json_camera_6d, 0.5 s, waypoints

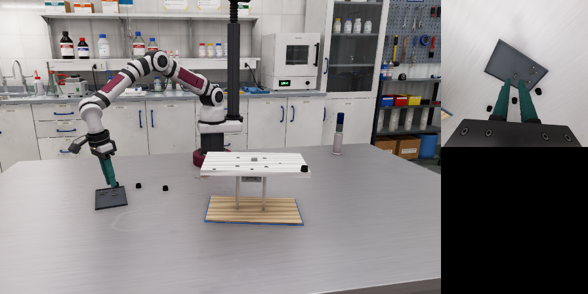R -357 114 1008, 12 92 38, -73 -18 66, 17. Camera 449, -1 -96 -28
{"arm": {"position": [-0.357, 0.114, 1.008], "rotation": [-0.672, 0.357, -0.649, -0.731, -0.180, 0.658], "gripper": 0.017}}

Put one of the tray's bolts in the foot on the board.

{"arm": {"position": [-0.360, 0.134, 1.015], "rotation": [-0.681, 0.344, -0.647, -0.726, -0.194, 0.660], "gripper": 0.017}}
